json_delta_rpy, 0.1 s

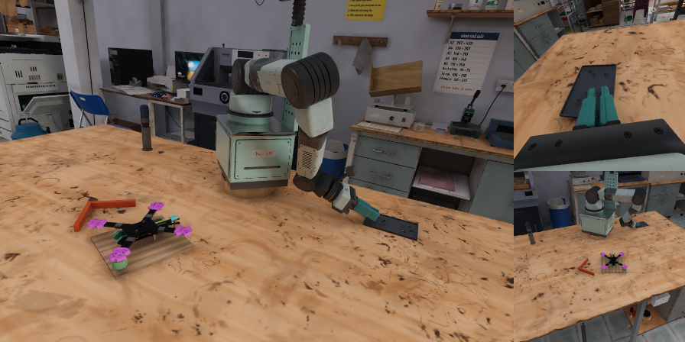R -299 315 797, -79 47 -39, 51 86 0, 9. Camera 286 953 1220, -29 -88 -37, -96 29 7

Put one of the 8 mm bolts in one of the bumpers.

{"arm": {"position": {"x": -0.5, "y": -0.3, "z": -2.3}, "rotation": {"roll": 0.0, "pitch": 0.0, "yaw": -0.4}, "grip": 0.08}}
